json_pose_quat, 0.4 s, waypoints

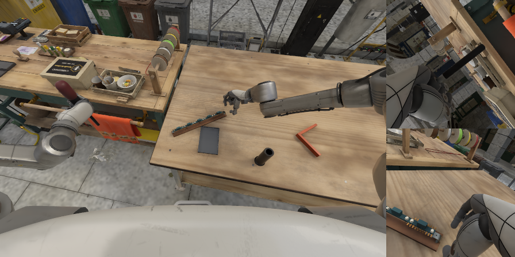R 650 -185 38, -11 23 -97, 90 43 0, 21, tips 15 25 122, 17 77 123, 7 47 80, -11 44 71. L 523 455 244, 70 71 -7, -70 70 11, 0, tips 23 -67 113, 22 -45 68, 7 -43 69, -10 -40 63. Base. Head 0 58. Camera 124 1 687, 53 0 -85, 0 -100 0
{"right": {"position": [0.650, -0.185, 0.038], "rotation": [0.110, -0.530, -0.838, -0.068], "gripper": 0.021, "thumb": [0.015, 0.025, 0.122], "index": [0.017, 0.077, 0.123], "middle": [0.007, 0.047, 0.080], "ring": [-0.011, 0.044, 0.071]}, "left": {"position": [0.523, 0.455, 0.244], "rotation": [0.615, -0.245, 0.688, 0.296], "gripper": 0.000, "thumb": [0.023, -0.067, 0.113], "index": [0.022, -0.045, 0.068], "middle": [0.007, -0.043, 0.069], "ring": [-0.010, -0.040, 0.063]}, "base": [0.000, 0.000, 0.000], "head": [0.000, 1.013]}

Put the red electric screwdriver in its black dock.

{"right": {"position": [0.648, -0.189, 0.060], "rotation": [0.108, -0.556, -0.821, -0.071], "middle": [0.007, 0.047, 0.079]}, "left": {"position": [0.523, 0.455, 0.245], "rotation": [0.613, -0.246, 0.690, 0.295], "thumb": [0.025, -0.072, 0.111], "index": [0.022, -0.048, 0.064], "middle": [0.006, -0.049, 0.066], "ring": [-0.011, -0.047, 0.059]}}
